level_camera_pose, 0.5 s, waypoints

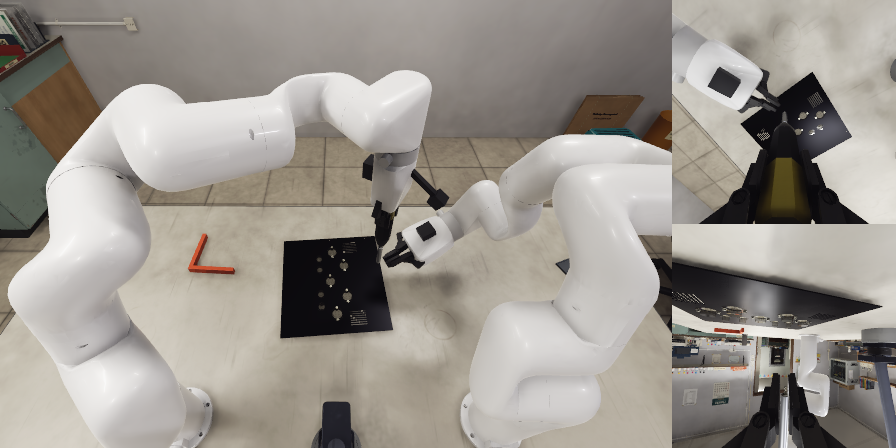R 150 687 486, -87 39 -32, 36 5 -93, 8. L 107 493 466, 1 100 0, -52 1 -85, 33. Camera 806, 0 75 66, 100 0 0
R537672372413539468536505407008 L527623367501600500448501415033

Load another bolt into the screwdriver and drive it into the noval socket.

R520678371422553467559546434009 L509633360501600500448501414000
